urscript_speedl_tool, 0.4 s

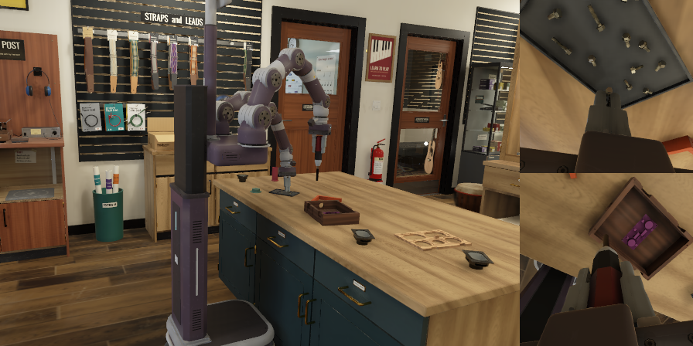R 282 257 1916, 0 100 -1, 90 0 -43, 31. L 168 521 2221, 5 94 -34, 99 0 17, 2. Base. Camera 554, 1 19 98, 100 -3 0

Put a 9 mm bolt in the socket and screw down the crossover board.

speedl(in_tool([0.009, -0.003, 0.005, 0.02, -0.01, -0.04]), a=5) # right
rq_move(254) # right
speedl(in_tool([-0.020, 0.001, -0.003, 0.00, 0.11, 0.18]), a=5) # left
rq_move(242) # left
set_base([0.000, 0.000, 0.000])
